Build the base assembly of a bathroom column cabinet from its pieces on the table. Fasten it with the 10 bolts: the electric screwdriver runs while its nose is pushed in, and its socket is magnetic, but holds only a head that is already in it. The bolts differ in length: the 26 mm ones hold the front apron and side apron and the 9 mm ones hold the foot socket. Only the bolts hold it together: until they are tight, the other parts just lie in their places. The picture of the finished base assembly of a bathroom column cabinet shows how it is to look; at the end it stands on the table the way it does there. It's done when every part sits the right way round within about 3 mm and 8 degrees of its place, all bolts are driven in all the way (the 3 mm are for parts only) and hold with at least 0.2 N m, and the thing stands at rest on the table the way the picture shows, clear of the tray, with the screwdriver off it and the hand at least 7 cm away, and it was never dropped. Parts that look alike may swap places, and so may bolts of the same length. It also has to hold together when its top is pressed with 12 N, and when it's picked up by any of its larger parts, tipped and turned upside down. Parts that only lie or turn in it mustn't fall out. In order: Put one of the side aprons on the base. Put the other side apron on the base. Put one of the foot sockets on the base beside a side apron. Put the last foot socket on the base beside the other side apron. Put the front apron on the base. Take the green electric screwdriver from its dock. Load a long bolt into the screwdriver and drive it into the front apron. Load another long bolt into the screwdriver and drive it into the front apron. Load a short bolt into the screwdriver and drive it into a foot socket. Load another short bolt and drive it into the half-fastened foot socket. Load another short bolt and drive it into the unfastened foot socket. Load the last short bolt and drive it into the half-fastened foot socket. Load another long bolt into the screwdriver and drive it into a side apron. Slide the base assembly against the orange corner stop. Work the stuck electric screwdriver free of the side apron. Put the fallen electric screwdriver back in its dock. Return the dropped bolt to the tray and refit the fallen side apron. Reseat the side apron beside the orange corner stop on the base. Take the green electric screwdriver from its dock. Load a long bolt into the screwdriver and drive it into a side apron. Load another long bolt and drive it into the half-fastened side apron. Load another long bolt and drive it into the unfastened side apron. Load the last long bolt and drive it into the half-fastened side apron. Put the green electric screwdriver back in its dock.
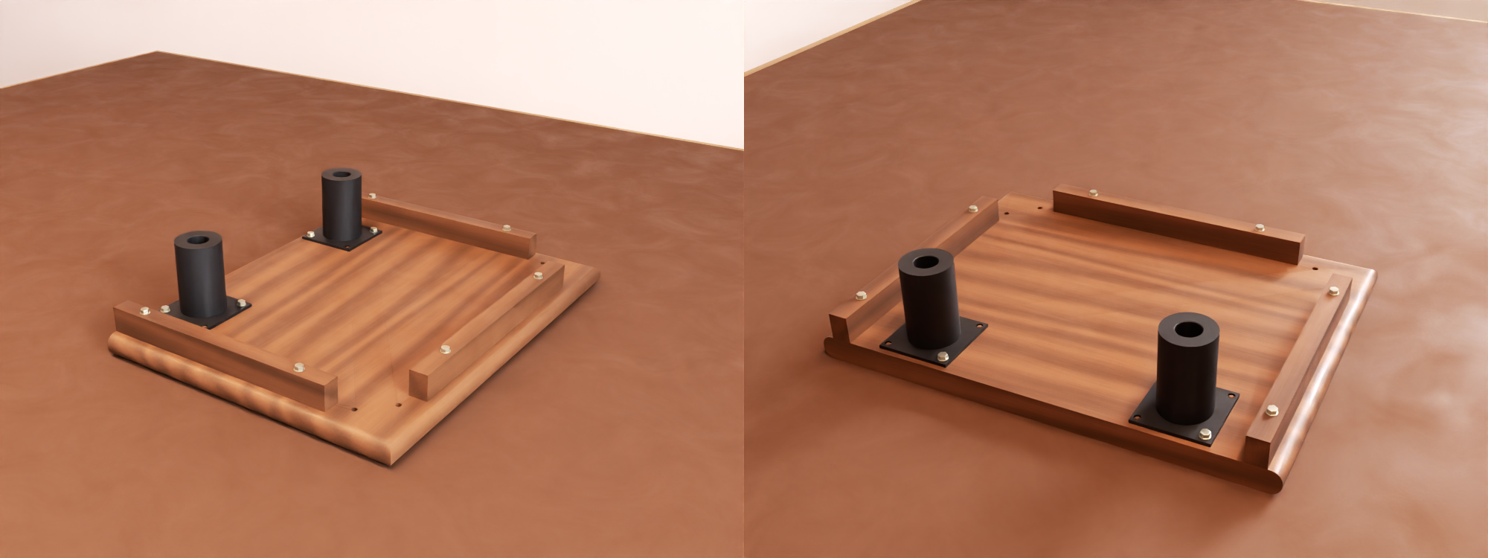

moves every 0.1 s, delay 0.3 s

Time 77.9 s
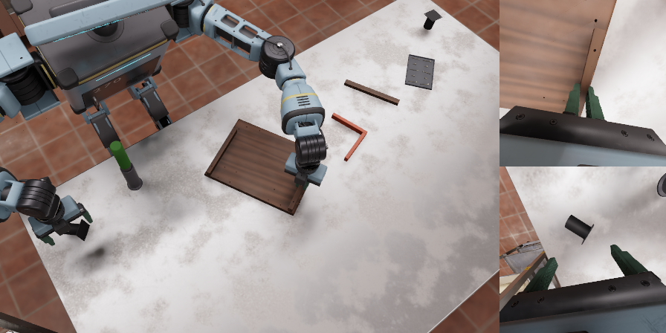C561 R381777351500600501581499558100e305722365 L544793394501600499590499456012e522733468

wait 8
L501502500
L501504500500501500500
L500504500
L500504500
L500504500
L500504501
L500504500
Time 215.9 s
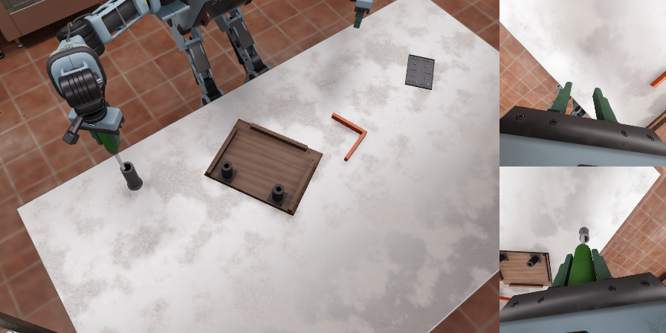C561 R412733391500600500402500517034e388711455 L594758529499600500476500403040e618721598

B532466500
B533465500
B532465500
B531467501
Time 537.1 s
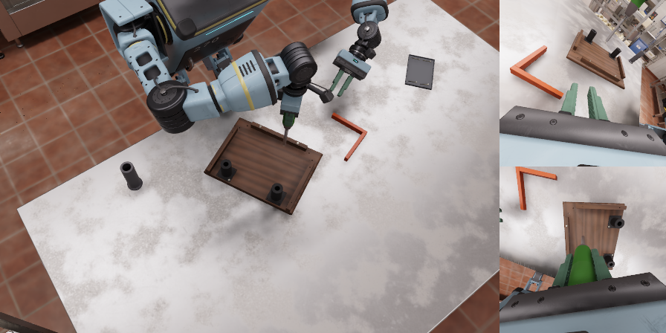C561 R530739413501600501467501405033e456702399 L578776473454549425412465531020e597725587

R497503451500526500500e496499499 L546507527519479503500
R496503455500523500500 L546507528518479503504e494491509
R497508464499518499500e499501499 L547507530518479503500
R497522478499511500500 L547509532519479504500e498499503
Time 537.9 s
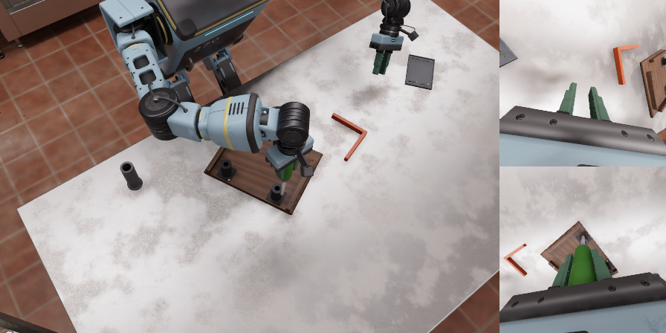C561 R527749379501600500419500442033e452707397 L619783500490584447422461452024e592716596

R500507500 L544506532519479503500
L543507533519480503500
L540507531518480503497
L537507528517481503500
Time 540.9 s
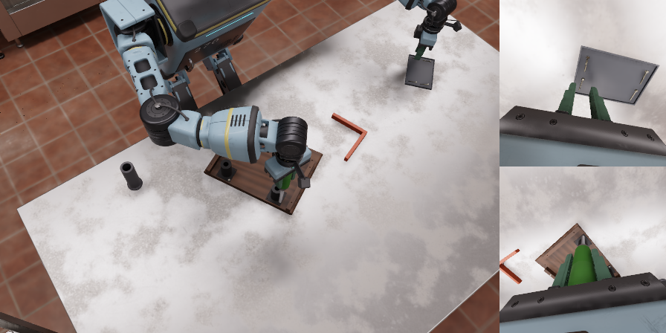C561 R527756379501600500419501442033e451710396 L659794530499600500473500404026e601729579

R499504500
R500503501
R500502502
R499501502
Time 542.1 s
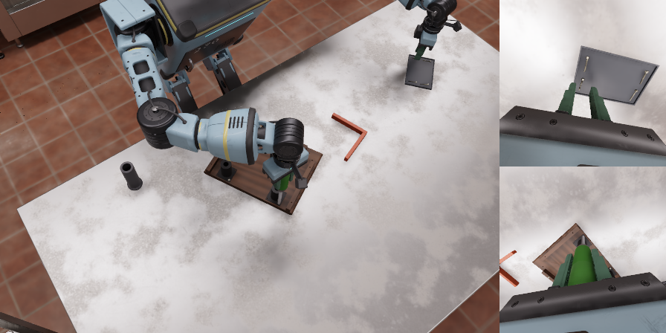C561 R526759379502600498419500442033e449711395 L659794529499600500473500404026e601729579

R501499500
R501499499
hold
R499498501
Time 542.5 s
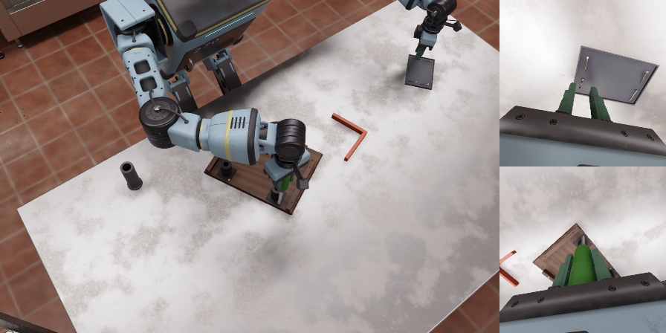C561 R526759379501600499419500442033e451711396 L659794529499600500473500404026e601729579

R498499502
hold
R500501501
hold
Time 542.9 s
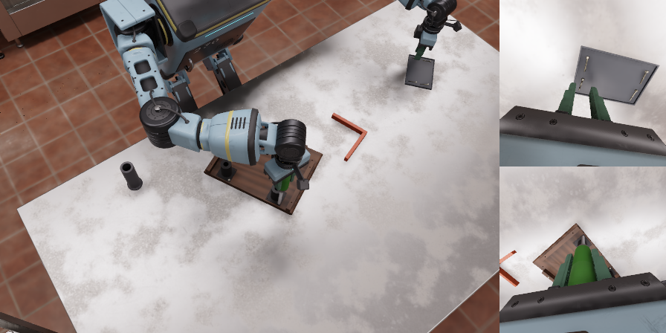C561 R526759379501600499419500442033e450711395 L659794529499600500473500404026e601729579

hold
hold
hold
hold
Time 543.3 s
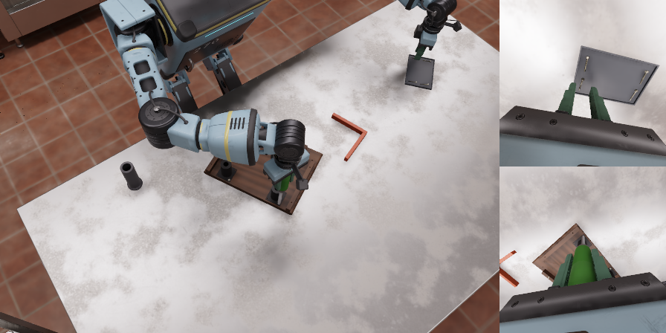C561 R526759379501600499419500442033e450711395 L659794529499600500473500404026e601729579

R500500501
R500502501
R500505501
R500507501
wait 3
R499505501
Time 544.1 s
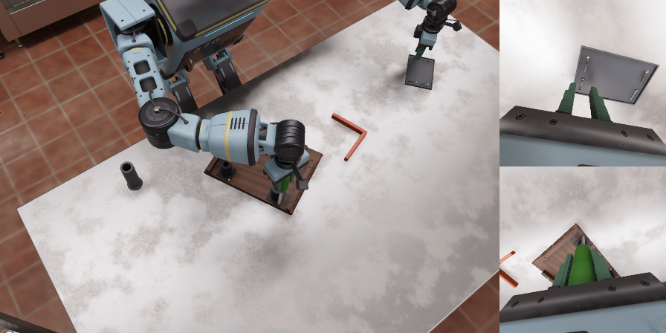C561 R526760379501600499419500442033e450712395 L659794530499600500473500404026e601729579

hold
R500505501
R500505501
R500506501
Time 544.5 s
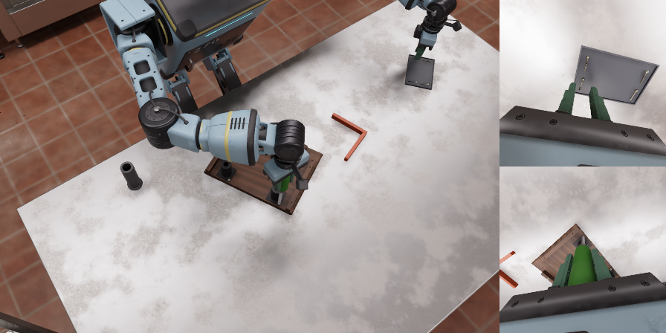C561 R526760379501600498419500442033e450712395 L659794530499600500473500404026e601729579

R500506501502500500500
hold
hold
hold
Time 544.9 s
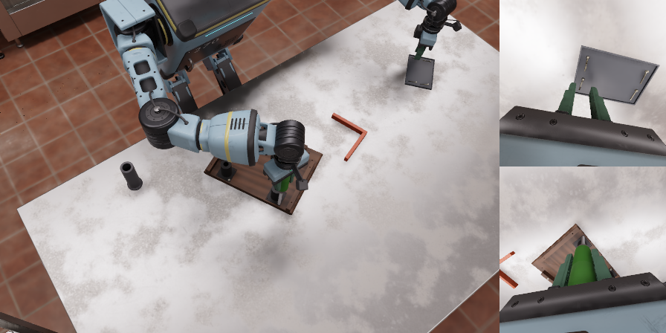C561 R526761379501600499419500442033e450712395 L659794530499600500473500404026e601729579

hold
R500506501
hold
hold
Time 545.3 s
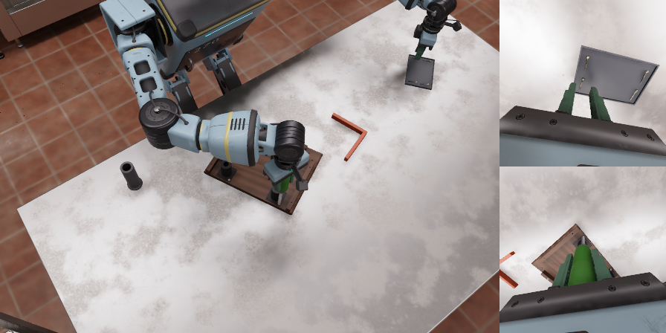C561 R526761379501600499419500442033e450712395 L659794530499600500473500404026e601729579

hold
hold
hold
R500506502
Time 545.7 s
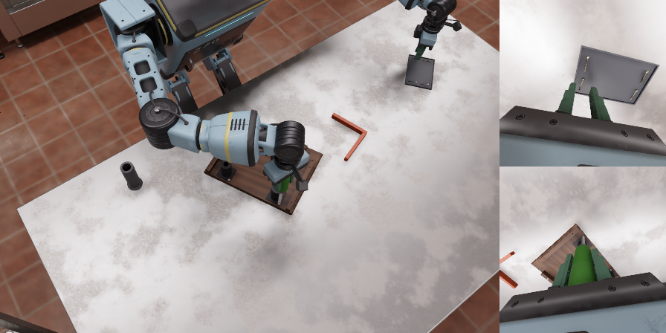C561 R526761379501600499419500442033e450712395 L659794530499600500473500404026e601729579

hold
hold
hold
hold
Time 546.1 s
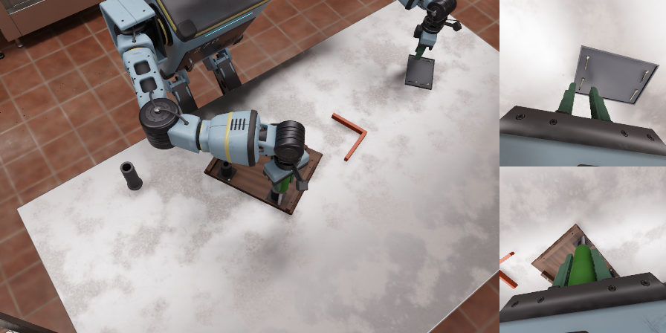C561 R526761379501600498419500442033e450712395 L659794530499600500473500404026e601729579

hold
R500506501
hold
hold
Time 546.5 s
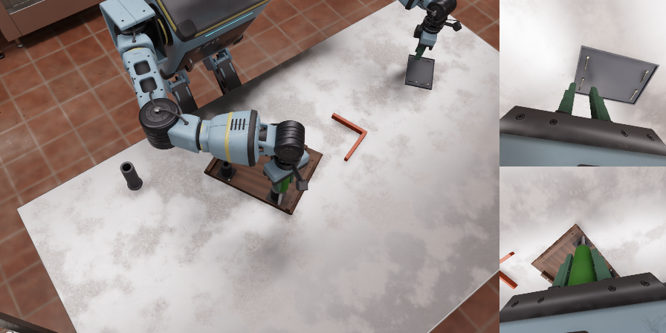C561 R526761379501600498419500442033e450712395 L659794530499600500473500404026e601729579

hold
hold
hold
hold
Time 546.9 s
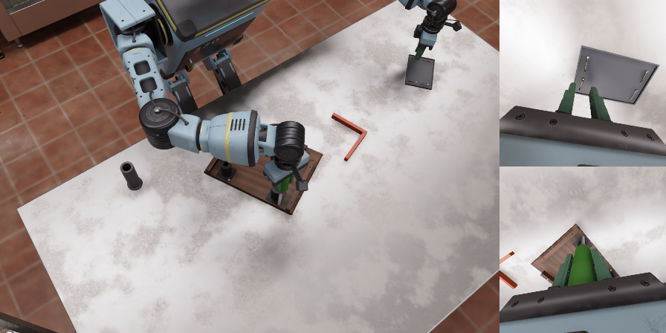C561 R526761379501600499419500441033e450712395 L659794530499600500473500404026e601729579

hold
Re501522499
Le500497500
hold
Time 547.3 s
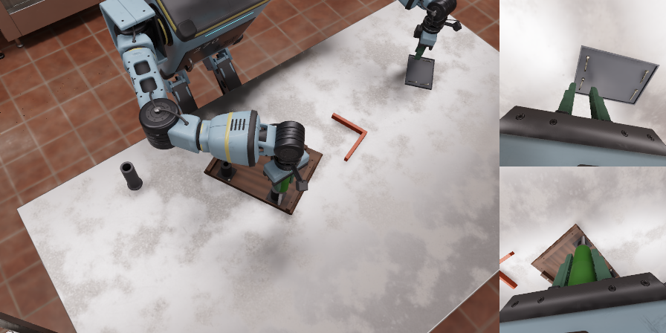C561 R526761379501600499419500442033e450712395 L659794530499600500473500404026e601729579

hold
hold
hold
hold
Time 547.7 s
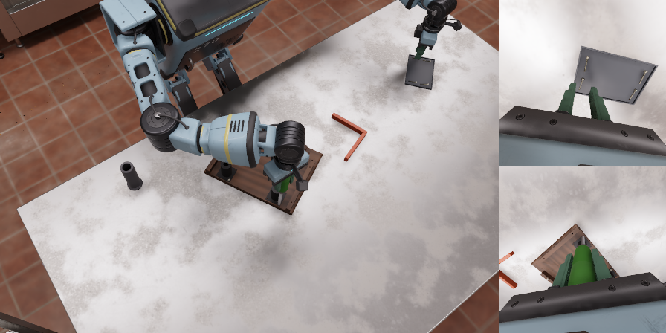C561 R526761379501600499419500442033e451716395 L658794530499600500473500404026e601729579

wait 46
R500502501 L501501500500500500490
R499487501 L502502500
R499475501 L504503500500500500478
R500476501 L506504501
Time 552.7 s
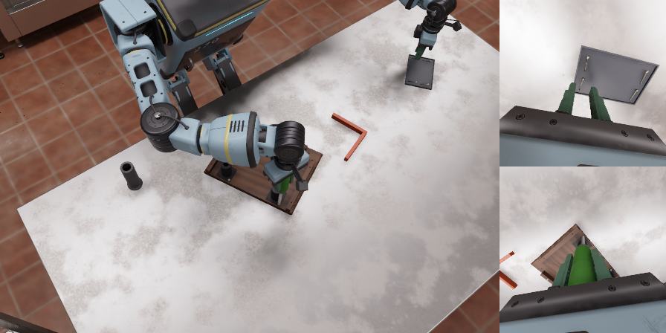C561 R526761379501600499419500442033e451716395 L659794530499600500473500404022e601729579

R500487500 L506504502
R500495499 L506505502
L505505501
L503505501
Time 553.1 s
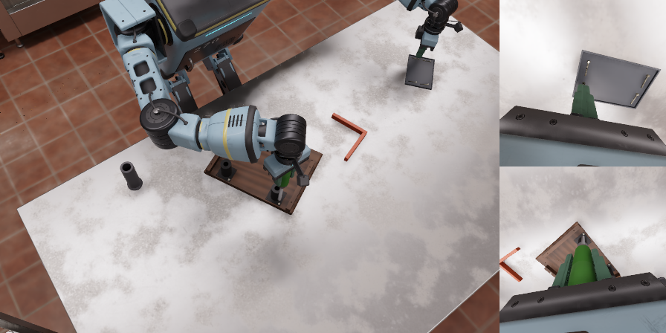C561 R526753380501600500419501442033e451712396 L661795530499600500473500404000e601730578

L501505500
L498503497
R500499500 L496500494
L495500492
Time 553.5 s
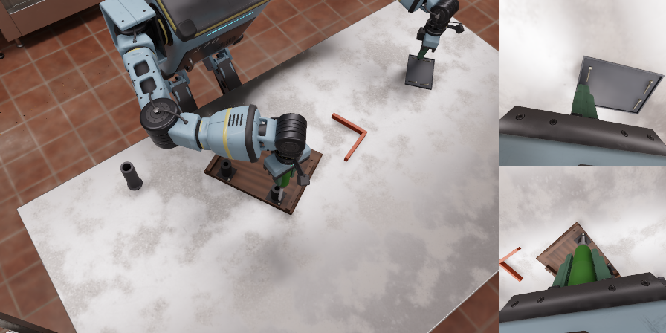C561 R526753379501600500419501442033e451712396 L662798530499600500473500404000e602731576

L496500492
L496500493
L497501494
L498501497
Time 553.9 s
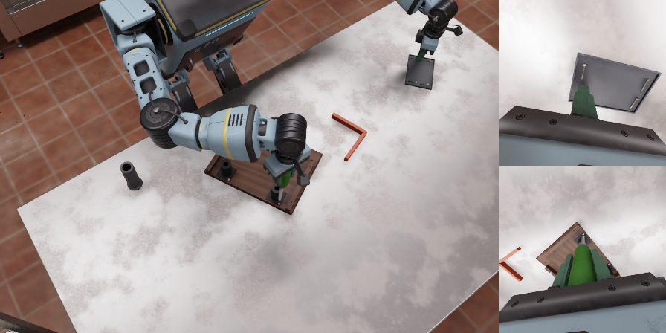C561 R526753379501600500419501442033e451712396 L661798527499600500473500404000e602731576

L499500499
L500497501
L500493502500502500524
L497491505500507500500
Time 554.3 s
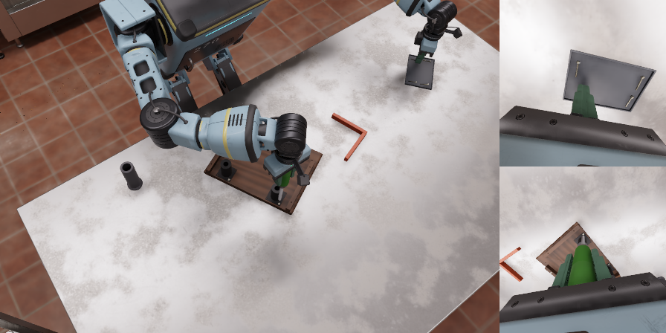C561 R526753379501600500419501442033e451712396 L660798525499600500473500404000e602732575

L494492507500512500521
L495495507500511500500
L497497504500507500500
L499498502500503500500
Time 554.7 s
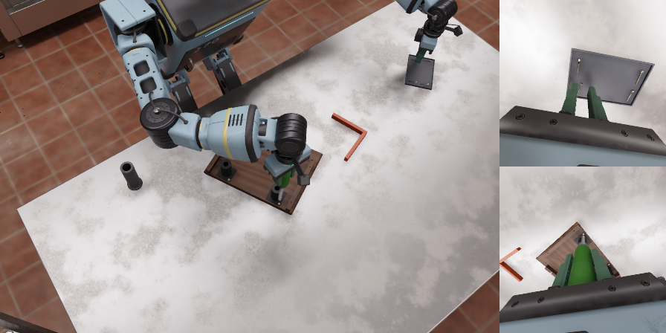C561 R526753379501600500419501442033e451712396 L658794527499600500463500407026e601729578

hold
hold
hold
hold
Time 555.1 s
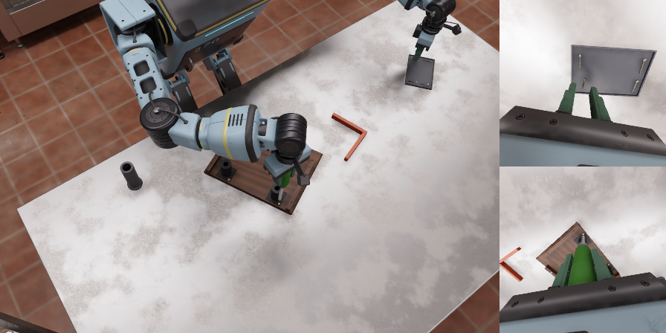C561 R526753379501600500419501442033e451712396 L658793528499600500457500410026e601729580

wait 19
L500501500500501500490
L499505501500502500500
L499509501500502500493
L499510500500502500500
L499511500500502500500
L500510500
L500507500
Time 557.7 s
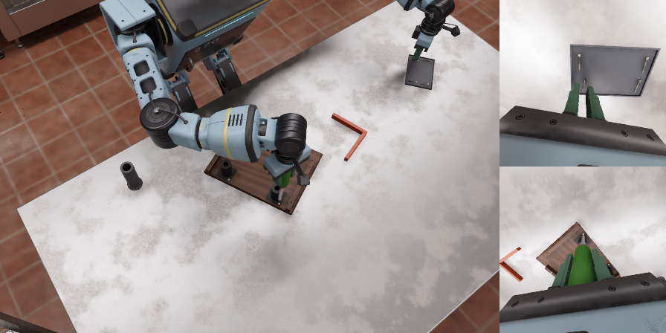C561 R526753379501600500419501442033e451712396 L657796529499600500455500411013e601729579

hold
L500502501500500500487
hold
hold
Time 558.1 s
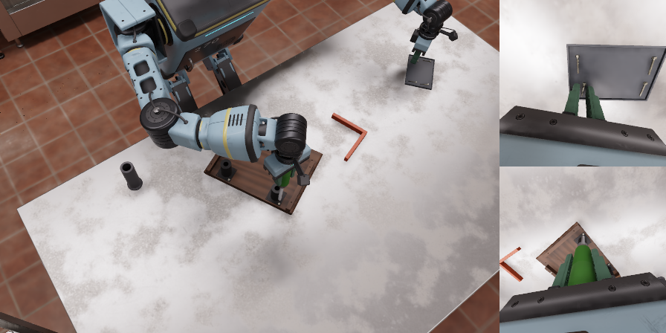C561 R526753379501600500419501442033e451712396 L657799528499600500454500411013e601730579

hold
hold
hold
hold
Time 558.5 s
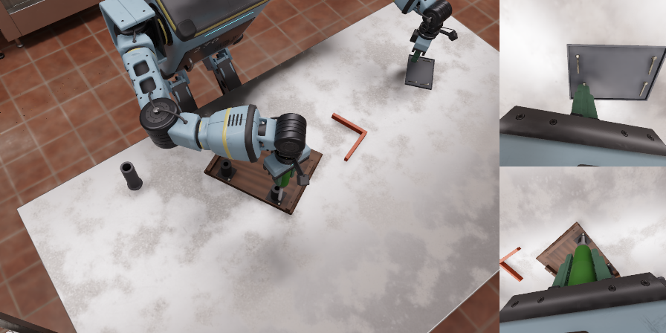C561 R526753379501600500419501442033e451712396 L657799529499600500454500411000e601730579

hold
hold
hold
L500502500500500500515
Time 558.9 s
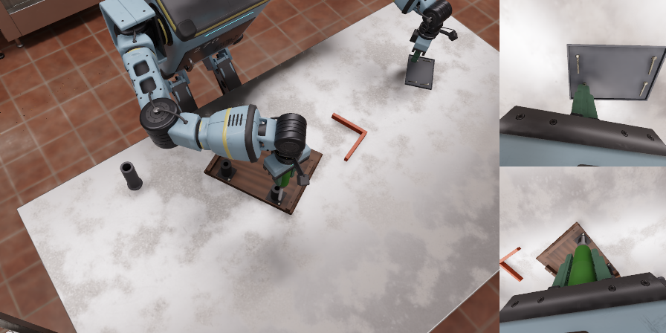C561 R526753379501600500419501442033e451712396 L657799529499600500454500411000e601730579

hold
hold
hold
L500501500500500500504
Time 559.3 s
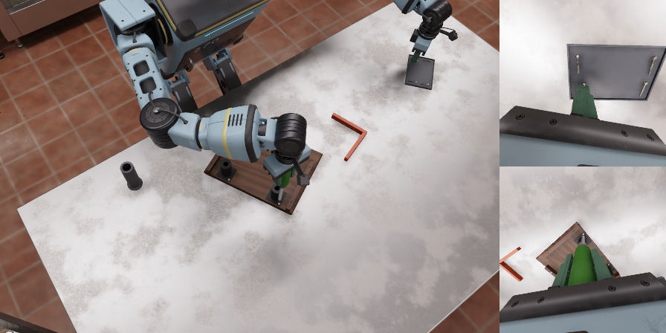C561 R526753379501600500419501442033e451712396 L657799529500600500454500411006e601730579

L500499500
L500495500500500500508
L500489500
L501485502
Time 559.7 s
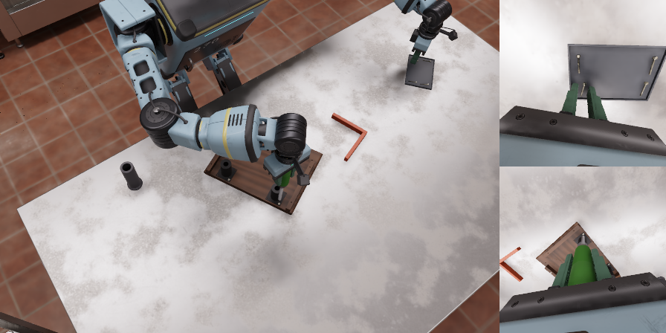C561 R526753379501600500419501442033e451712396 L657799529500600500454500411019e601730579

L500489500
L500495499
L501498499
hold
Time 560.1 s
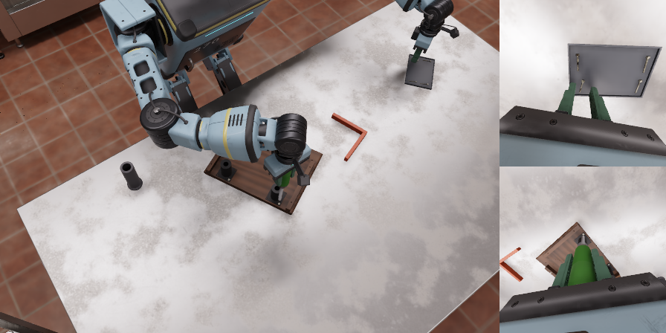C561 R526753379501600500419501442033e451712396 L657795529500600500454500411027e600729580

hold
hold
hold
hold
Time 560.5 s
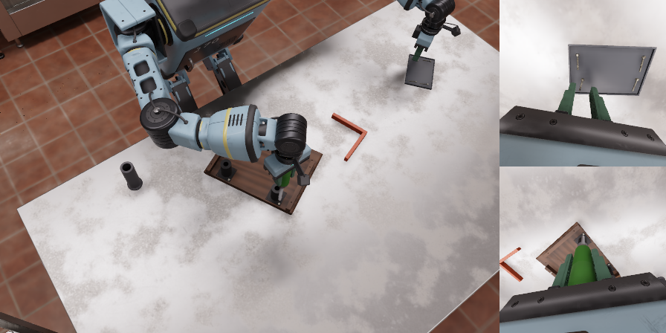C561 R526753379501600500419501442033e451712396 L657794528500600500454500411027e601729580

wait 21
L500501501500499500488
L500504502500496500500
L500507502500493500495
L500509502500494500500
L500509501500496500500
L500507500
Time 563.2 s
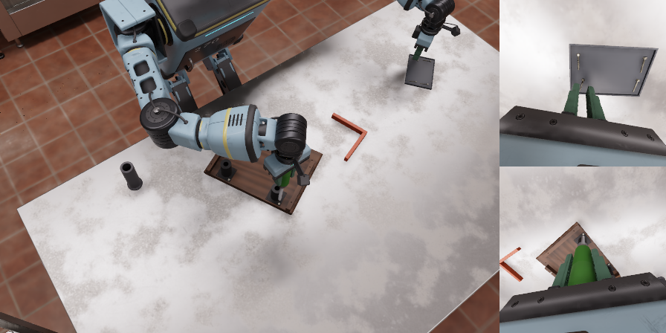C561 R526753379501600500419501442033e451712396 L657795529499600500458500409013e600729580

L500506500
hold
hold
L500501500500500500487
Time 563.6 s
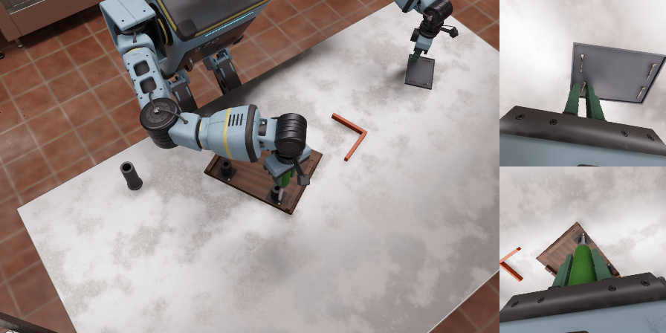C561 R526753379501600500419501442033e451712396 L657799529499600500462500407013e601730579

hold
hold
hold
hold
